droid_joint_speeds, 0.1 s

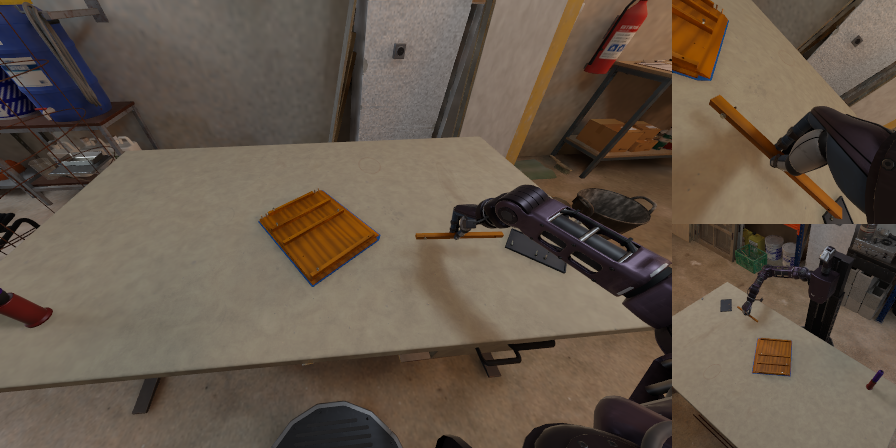R joints 49 73 -52 100 63 -56 27, 514 -364 90, 0 0 -100, 100 1 0, 4, tips 12 28 105, 18 44 106, 3 45 105, -11 44 102, -24 41 92. Torso joints 582. Base. Head -5 45. Camera 131 -11 545, 70 -6 -71, -9 -100 0

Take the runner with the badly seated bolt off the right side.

[-0.02, 0.05, 0.01, -0.03, 0.07, 0.04, -0.07, 1.00, 0.000, 0.000, 0.000, 0.000, 0.000, 0.000, 0.000, 0.000, 0.000, 0.000, 0.000, 0.000, 0.000, 0.000, 0.000, 0.000, 0.000, 0.000, 0.00, 0.00, 0.00]
